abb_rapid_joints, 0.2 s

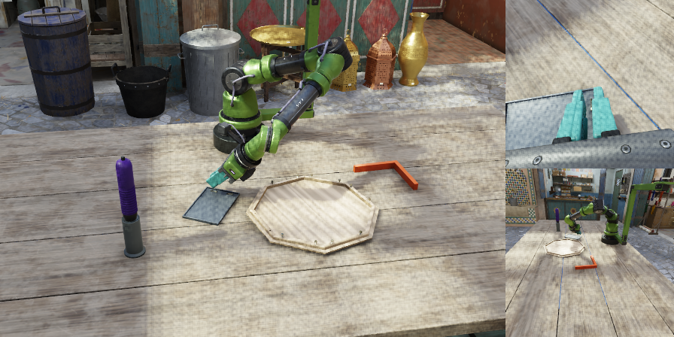R joints -55 66 -70 115 -137 -73 111, 284 -108 806, -43 -56 -71, -85 51 12, 13. Camera 1481 -205 1527, -86 14 -50, 16 99 1
MoveAbsJ [-55.0,66.4,-70.3,115.4,-136.5,-72.6,110.7], vmax, fine, tool0;
g_MoveTo 13.2;

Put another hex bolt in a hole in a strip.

MoveAbsJ [-54.8,67.7,-69.3,115.6,-135.9,-71.4,111.0], vmax, fine, tool0;
